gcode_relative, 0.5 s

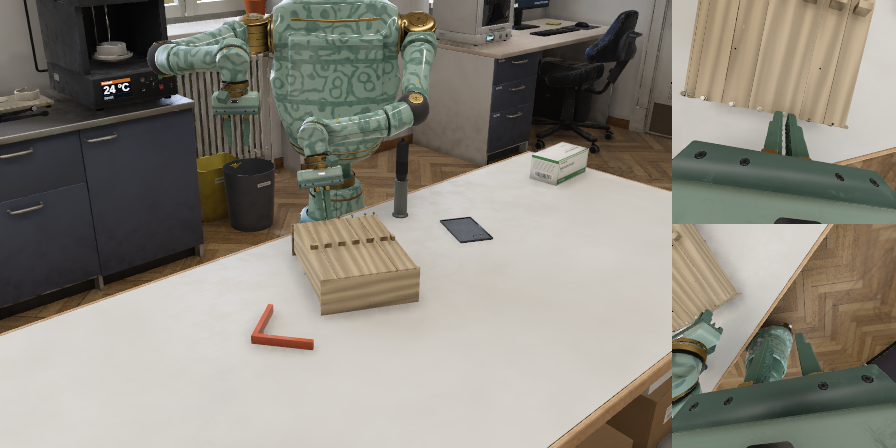R 473 -251 292, 0 0 -100, 0 -100 0, 32. L 510 -33 102, 36 13 -93, 25 -97 -4, 6. Base. Camera 2195 -17 834, -91 1 -41, 1 100 0

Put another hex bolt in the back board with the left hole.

T2 G91 G1 X0.0 Y0.3 Z0.8 A0.0 B-0.2 C0.2 S21.2
